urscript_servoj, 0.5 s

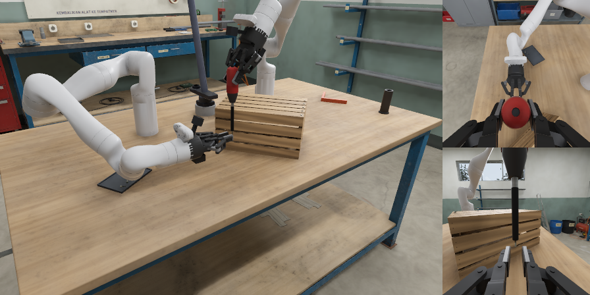R joints -60 93 -57 94 -16 60 128, 481 -234 107, 0 100 0, 100 0 -1, 19. L joints 22 39 -35 68 -3 51 -133, 479 -199 306, 0 -58 -81, -100 1 -1, 37. Camera 1245 -786 534, -73 52 -44, 58 82 0
servoj([-1.0491, 1.6176, -0.9916, 1.6327, -0.2765, 1.0534, 2.2361]) # right
rq_move(198) # right
servoj([0.3810, 0.6853, -0.6187, 1.1897, -0.0595, 0.8924, -2.3234]) # left
rq_move(145) # left

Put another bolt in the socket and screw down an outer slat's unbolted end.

servoj([-1.1046, 1.2764, -0.8502, 1.6997, -0.3059, 1.0691, 1.8856]) # right
servoj([0.2327, 0.5114, -0.7215, 1.3244, -0.1570, 0.9297, -2.2743]) # left
rq_move(174) # left
